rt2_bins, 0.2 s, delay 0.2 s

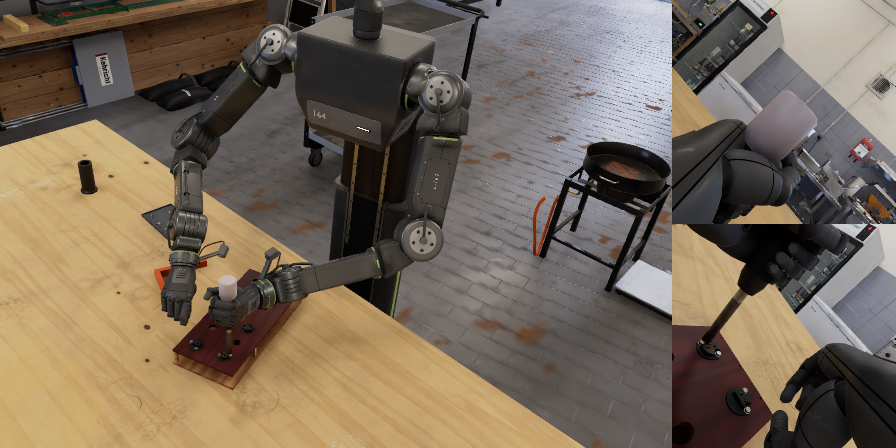R 577 -97 848, 23 13 -97, 84 48 26, 2, tips 14 28 91, 15 50 92, 5 36 62, -9 34 56, -18 33 50. L 599 -31 961, 54 -84 8, -83 -55 -12, 0, tips 29 -53 86, 17 -30 59, 5 -29 59, -8 -25 55, -18 -25 53. Base. Camera 1280 594 1787, -73 -37 -57, -50 86 8

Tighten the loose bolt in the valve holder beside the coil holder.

0 128 128 128 128 128 128 247 128 128 128 128 128 128 128 128 128 128 128 128 128 128 128 131 123 128 128 128 125 255 128 128 128 128 128 128 128 128 128 128 128 128 128 128 128 128 128 128
